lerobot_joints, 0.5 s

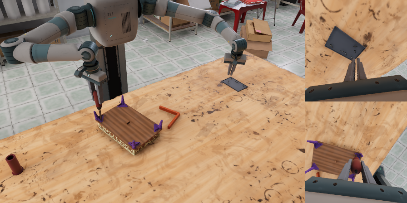R joints 87 62 -84 115 -89 93 -57, 527 -345 961, -1 2 -100, -94 -34 1, 35. L joints 65 58 -73 78 -110 102 -26, 569 574 821, -25 24 -94, -70 -72 0, 7. Torso joints 691. Base. Camera 1458 -644 1684, -66 44 -62, 55 83 0
{"right_j1.pos": 87.1, "right_j2.pos": 61.8, "right_j3.pos": -83.7, "right_j4.pos": 115.3, "right_j5.pos": -88.5, "right_j6.pos": 93.3, "right_j7.pos": -56.7, "right_grip.pos": 27, "left_j1.pos": 65.5, "left_j2.pos": 58.4, "left_j3.pos": -72.9, "left_j4.pos": 78.1, "left_j5.pos": -110.3, "left_j6.pos": 101.6, "left_j7.pos": -26.0, "left_grip.pos": 5, "t1.pos": 690.9, "forward.pos": 0.0, "left.pos": 0.0, "turn_left.pos": 0.0}

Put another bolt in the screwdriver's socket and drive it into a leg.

{"right_j1.pos": 86.7, "right_j2.pos": 61.9, "right_j3.pos": -83.9, "right_j4.pos": 115.4, "right_j5.pos": -89.0, "right_j6.pos": 92.8, "right_j7.pos": -56.8, "right_grip.pos": 0, "left_j1.pos": 65.5, "left_j2.pos": 58.4, "left_j3.pos": -72.9, "left_j4.pos": 78.1, "left_j5.pos": -110.3, "left_j6.pos": 101.6, "left_j7.pos": -26.0, "left_grip.pos": 7, "t1.pos": 690.7, "forward.pos": 0.0, "left.pos": 0.0, "turn_left.pos": 0.0}
